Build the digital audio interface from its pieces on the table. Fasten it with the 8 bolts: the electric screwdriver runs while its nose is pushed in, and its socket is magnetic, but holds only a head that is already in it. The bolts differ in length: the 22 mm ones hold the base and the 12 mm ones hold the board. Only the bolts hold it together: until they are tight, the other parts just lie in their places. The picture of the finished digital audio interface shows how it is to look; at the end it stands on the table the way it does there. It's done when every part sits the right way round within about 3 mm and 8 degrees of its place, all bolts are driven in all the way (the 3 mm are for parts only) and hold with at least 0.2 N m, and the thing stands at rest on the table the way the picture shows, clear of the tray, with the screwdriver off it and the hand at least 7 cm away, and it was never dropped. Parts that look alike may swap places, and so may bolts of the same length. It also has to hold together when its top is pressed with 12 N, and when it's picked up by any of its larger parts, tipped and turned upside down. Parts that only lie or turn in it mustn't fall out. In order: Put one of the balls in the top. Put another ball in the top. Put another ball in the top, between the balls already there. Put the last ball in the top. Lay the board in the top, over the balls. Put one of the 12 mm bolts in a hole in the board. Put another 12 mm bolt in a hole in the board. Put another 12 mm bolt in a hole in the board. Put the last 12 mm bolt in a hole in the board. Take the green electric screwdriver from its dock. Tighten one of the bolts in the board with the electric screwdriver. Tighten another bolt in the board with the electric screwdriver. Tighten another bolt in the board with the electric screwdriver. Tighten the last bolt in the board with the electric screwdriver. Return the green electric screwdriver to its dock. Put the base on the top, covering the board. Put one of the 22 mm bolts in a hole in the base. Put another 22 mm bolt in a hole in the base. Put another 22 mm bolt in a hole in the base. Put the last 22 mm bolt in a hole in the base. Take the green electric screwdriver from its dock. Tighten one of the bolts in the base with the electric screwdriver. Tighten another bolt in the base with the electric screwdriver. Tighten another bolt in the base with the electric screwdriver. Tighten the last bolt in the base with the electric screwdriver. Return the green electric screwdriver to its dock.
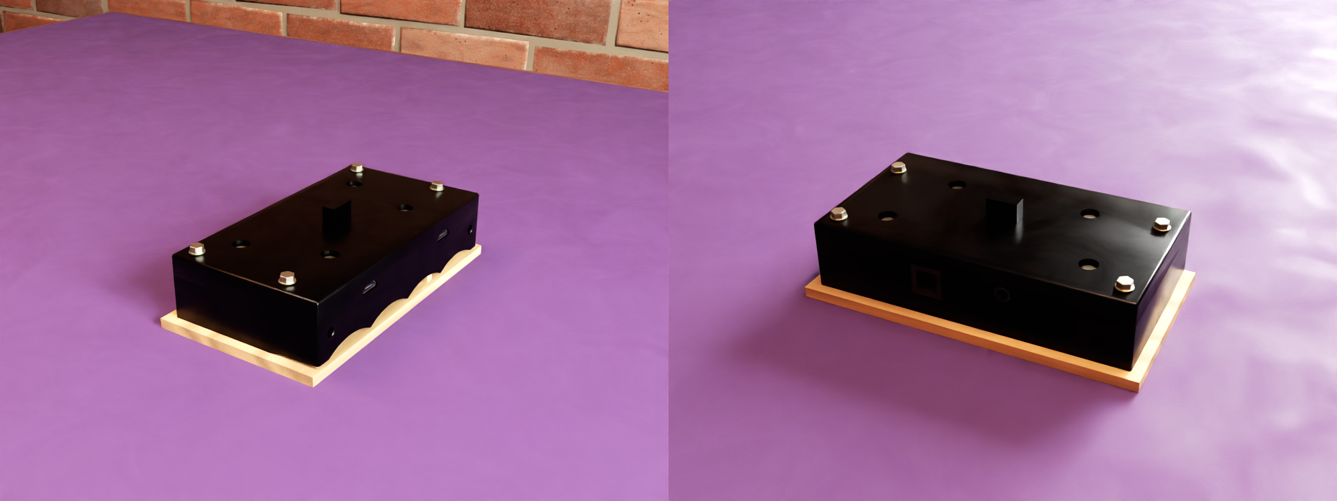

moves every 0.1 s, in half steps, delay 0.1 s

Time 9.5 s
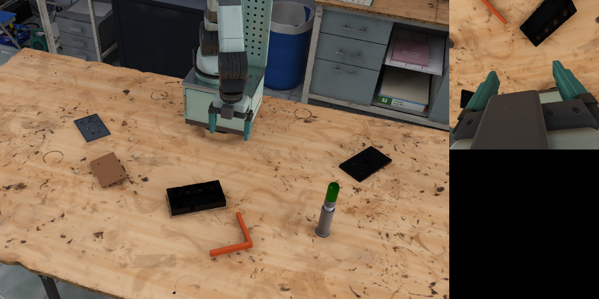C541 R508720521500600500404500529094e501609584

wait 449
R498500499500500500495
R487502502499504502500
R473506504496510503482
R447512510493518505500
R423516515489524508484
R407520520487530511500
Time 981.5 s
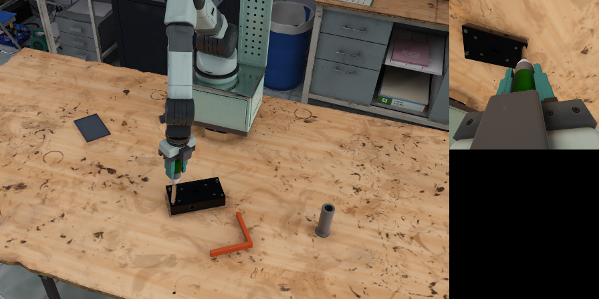C541 R469741501491600504428496431033e475628559

R501484498
R500490500
hold
hold
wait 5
R499494497499500497500
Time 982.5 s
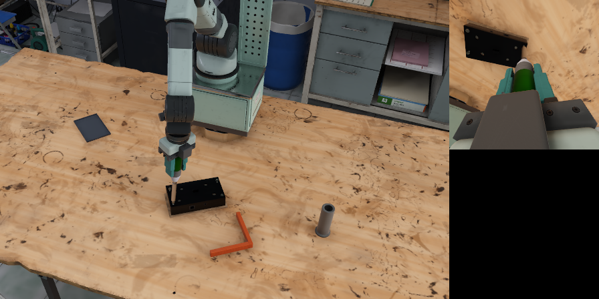C541 R469739501491600503428496431033e475627560

R497488496496500491500
R496488495494500485500
R496498495495500488500
R497504496498500492500
R498502499
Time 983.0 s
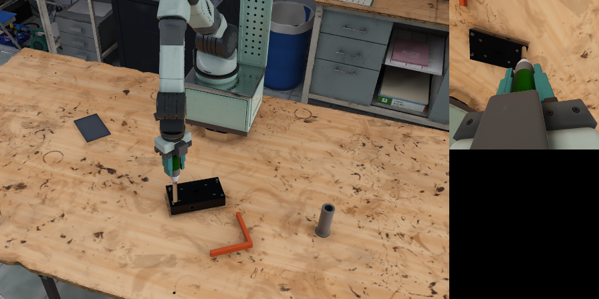C541 R469738500499600500427500431033e471626562

R498498499498500499500
hold
R500498500
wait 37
R498500512495500502500
R493500530487500502500
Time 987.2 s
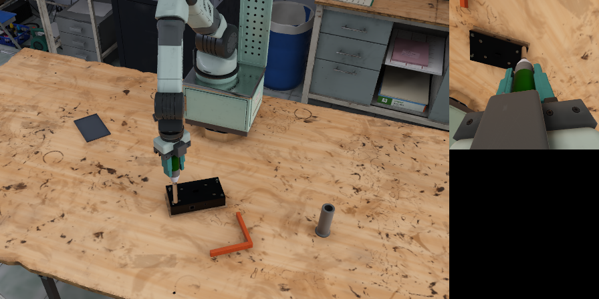C541 R468738500500600499427500431033e470627562

R491504534486500504500
R492512527489500503500
R496512516494500503500
R498506508
hold
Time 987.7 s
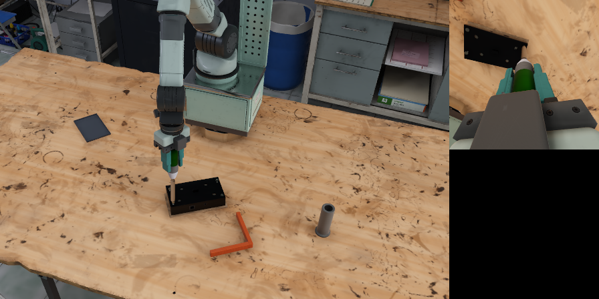C541 R467741507498599490428491432033e471622568

hold
hold
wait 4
R500498500498500499500
hold
hold
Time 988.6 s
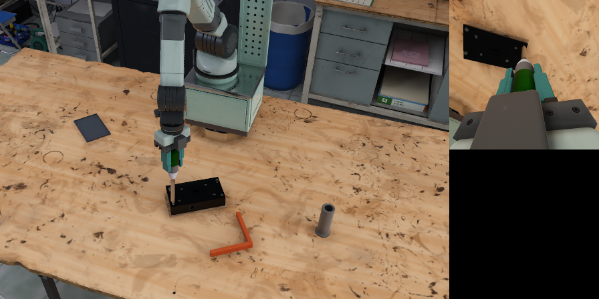C541 R467741507498599489428491432033e471622568

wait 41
R503498499
hold
hold
hold
hold
hold
hold
hold
hold
hold
hold
hold
hold
hold
hold
hold
hold
hold
hold
hold
hold
hold
R501502498
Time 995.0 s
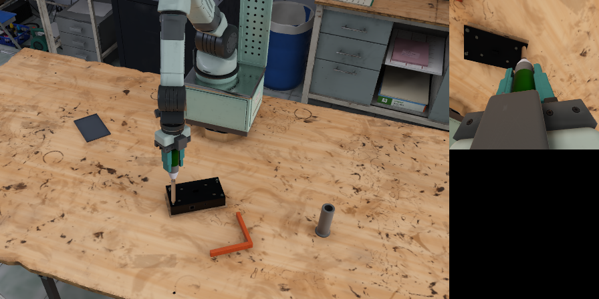C541 R467741507498599489428491432033e471622568

R501506498
R500508500
R500508500
R500508500
hold
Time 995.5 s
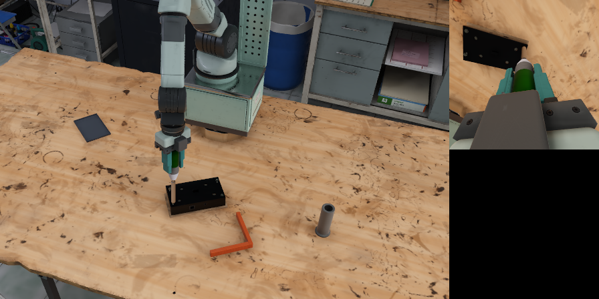C541 R467742506497599489428490432033e471622567

hold
R501506503
hold
R501508503
hold
hold
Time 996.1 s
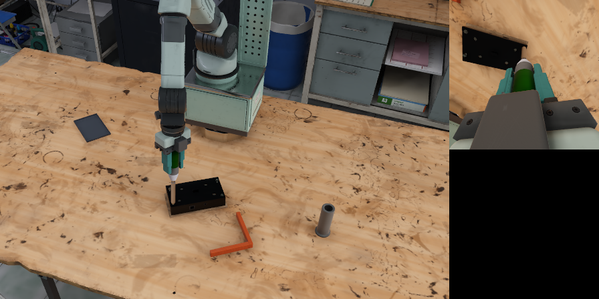C541 R467742506497599488428490432033e471623567

hold
hold
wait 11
R499504497504500497500
R496504491509500496500
R494506485512500495500
